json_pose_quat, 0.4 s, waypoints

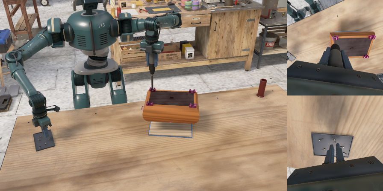R 537 -300 45, 0 0 -100, 86 51 0, 8. L 466 289 355, 1 0 -100, 54 84 0, 32. Base. Camera 1783 12 994, -84 15 -53, 19 98 -3
{"right": {"position": [0.537, -0.300, 0.045], "rotation": [0.001, -0.493, -0.870, 0.001], "gripper": 0.008}, "left": {"position": [0.466, 0.289, 0.355], "rotation": [0.006, 0.279, 0.960, 0.000], "gripper": 0.032}, "base": [0.000, 0.000, 0.000]}

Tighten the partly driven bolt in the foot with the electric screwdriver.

{"right": {"position": [0.537, -0.299, 0.045], "gripper": 0.009}, "left": {"position": [0.466, 0.289, 0.348], "rotation": [0.000, 0.278, 0.960, -0.001], "gripper": 0.000}}
